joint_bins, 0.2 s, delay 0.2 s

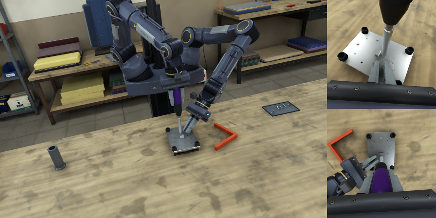R joints -23 48 -2 78 -20 62 32, 532 -42 202, 0 0 -100, 0 -100 0, 32. L joints 25 71 36 97 -50 9 -38, 526 -10 44, 25 -68 -69, -94 -35 0, 9. Torso joints 535. Base. Camera 1398 -246 688, -85 14 -50, 23 97 -12

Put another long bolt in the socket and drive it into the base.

128 129 128 129 128 126 128 0 128 128 128 128 128 128 128 23 128 128 128 128
